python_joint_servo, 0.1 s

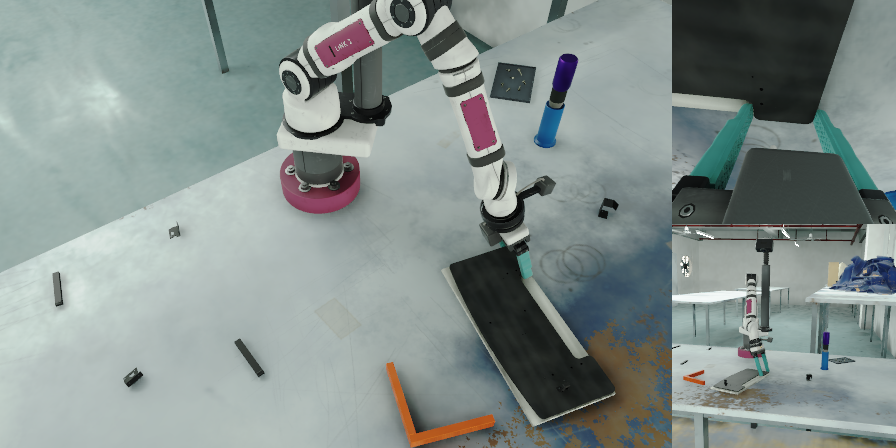R joints -61 44 109 38 28 70, 146 405 23, -17 29 -94, -85 -53 -1, 65. Camera 812 264 857, -63 -18 -76, -21 98 -6
arm.servo_j([-1.062, 0.762, 1.901, 0.666, 0.487, 1.229])
arm.gripper.move(0.065)

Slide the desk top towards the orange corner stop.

arm.servo_j([-1.049, 0.755, 1.921, 0.687, 0.502, 1.168])
arm.gripper.move(0.056)
